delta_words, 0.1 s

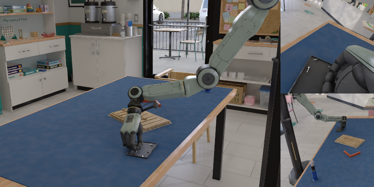R -15 637 1277, 19 97 -15, -44 -6 -90, 0, tips 22 46 128, 25 66 130, 8 53 87, -13 49 78. Base. Camera 637, 0 28 96, 100 1 0

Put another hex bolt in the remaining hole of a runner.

R up 1t500501500i500498499m500500498r500500498
